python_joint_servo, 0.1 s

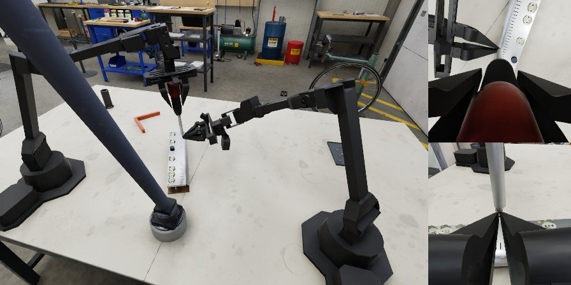R joints 50 28 96 86 56 62, 273 43 119, -36 86 -36, 92 38 0, 2. L joints 63 18 61 0 98 98, 265 63 255, 3 -6 -100, -57 82 -7, 34. Camera -310 -211 571, 77 20 -60, 26 -97 1
right.servo_j([0.869, 0.497, 1.677, 1.501, 0.981, 1.081])
right.gripper.move(0.002)
left.servo_j([1.105, 0.306, 1.056, 0.000, 1.706, 1.716])
left.gripper.move(0.034)

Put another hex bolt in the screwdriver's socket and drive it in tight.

right.servo_j([0.869, 0.497, 1.672, 1.498, 0.983, 1.089])
right.gripper.move(0.000)
left.servo_j([1.105, 0.306, 1.056, -0.001, 1.706, 1.709])
left.gripper.move(0.024)
